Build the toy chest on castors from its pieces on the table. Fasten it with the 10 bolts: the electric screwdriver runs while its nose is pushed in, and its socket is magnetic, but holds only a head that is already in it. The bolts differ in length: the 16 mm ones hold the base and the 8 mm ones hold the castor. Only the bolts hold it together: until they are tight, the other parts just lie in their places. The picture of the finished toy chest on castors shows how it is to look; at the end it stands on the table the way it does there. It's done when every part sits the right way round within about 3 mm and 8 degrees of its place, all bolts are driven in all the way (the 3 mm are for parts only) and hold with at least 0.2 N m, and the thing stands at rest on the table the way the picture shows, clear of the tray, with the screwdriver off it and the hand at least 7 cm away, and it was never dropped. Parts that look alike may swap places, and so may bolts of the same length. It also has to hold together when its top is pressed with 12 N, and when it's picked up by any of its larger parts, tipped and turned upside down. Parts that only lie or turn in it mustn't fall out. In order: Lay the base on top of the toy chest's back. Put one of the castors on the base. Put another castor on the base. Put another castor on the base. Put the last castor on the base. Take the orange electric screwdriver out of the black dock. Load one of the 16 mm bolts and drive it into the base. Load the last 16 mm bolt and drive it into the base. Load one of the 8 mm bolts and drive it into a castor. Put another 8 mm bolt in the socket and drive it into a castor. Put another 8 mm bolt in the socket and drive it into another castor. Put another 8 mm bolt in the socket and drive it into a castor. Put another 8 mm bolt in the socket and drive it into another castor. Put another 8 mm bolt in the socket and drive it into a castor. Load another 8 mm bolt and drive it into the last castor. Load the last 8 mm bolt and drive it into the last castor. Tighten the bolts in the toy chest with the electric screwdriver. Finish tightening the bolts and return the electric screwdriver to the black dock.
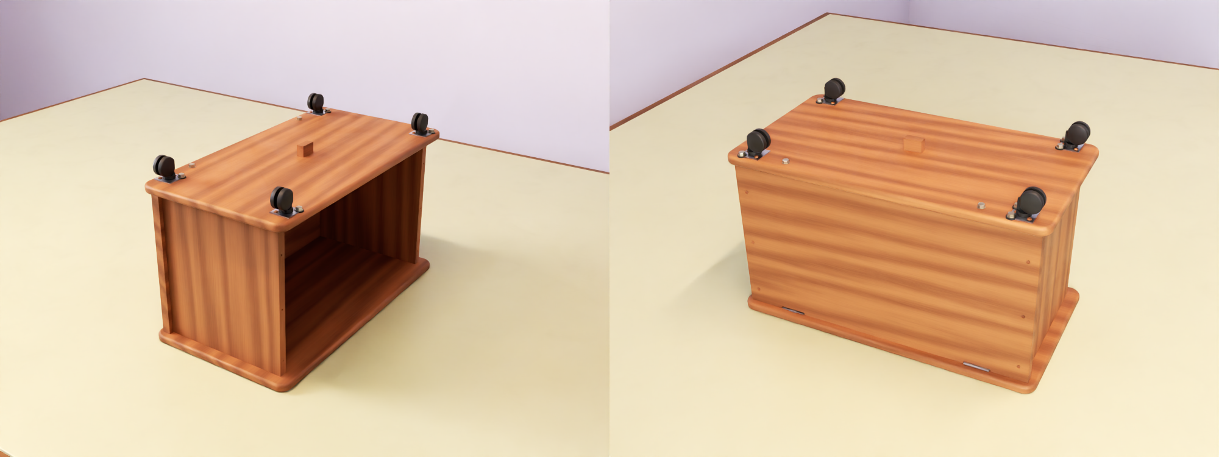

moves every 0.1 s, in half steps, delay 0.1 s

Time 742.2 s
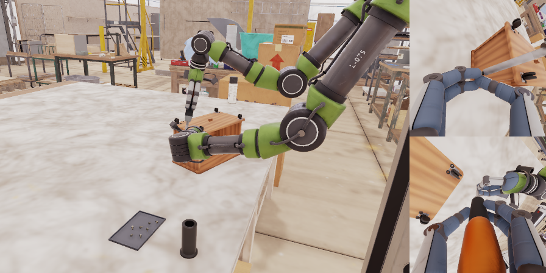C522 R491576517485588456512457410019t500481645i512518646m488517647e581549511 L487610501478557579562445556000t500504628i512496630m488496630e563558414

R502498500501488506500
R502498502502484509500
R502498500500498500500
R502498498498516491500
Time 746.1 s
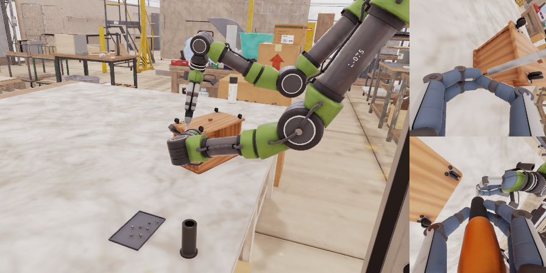C522 R491577517485588456507456410019t500481645i512518646m488517647e581548511 L486612500478557579562445556000t500505629i512496631m488495631e561557414

hold
hold
L502500498
hold
hold
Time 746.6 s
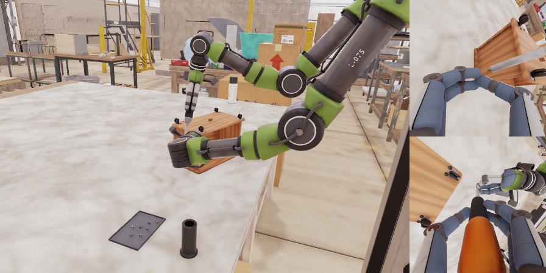C522 R491577517485588455507456410019t500481645i512518646m488517647e581548511 L487614499478557579562445556000t500505629i512496631m488495631e561557414

hold
hold
hold
hold
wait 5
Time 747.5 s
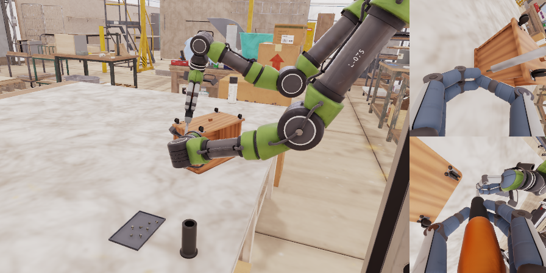C522 R491577517485588455507456410019t500481645i512518646m488517647e581548511 L487614499478557579562445556000t500505629i512496631m488495631e561557414

hold
hold
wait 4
R504494501
R504488503
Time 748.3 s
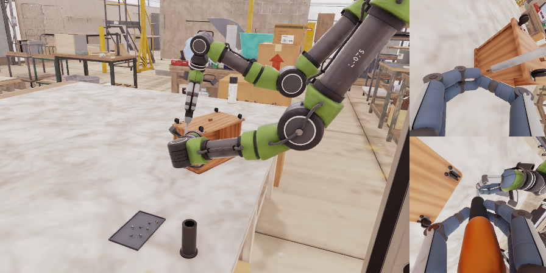C522 R491577517485588455507456410019t500481645i512518646m488517647e581548511 L487614499478557579562445556000t500505629i512496631m488495631e561557414

R505478507
R507462516502500502500
R513444527505500505500
R523424549512496512500
